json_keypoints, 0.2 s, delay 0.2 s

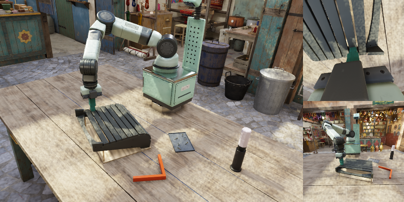R 472 -93 112, 0 0 -100, 97 -26 -1, 0. Camera 998 838 713, -63 -62 -47, -71 70 5
{"arm": {"points": [472.1, -93.7, 232.3, 461.8, -90.6, 112.4, 481.2, -95.8, 112.3]}}

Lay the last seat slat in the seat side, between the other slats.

{"arm": {"points": [472.1, -93.7, 231.4, 462.6, -90.9, 111.4, 481.9, -96.1, 111.5]}}
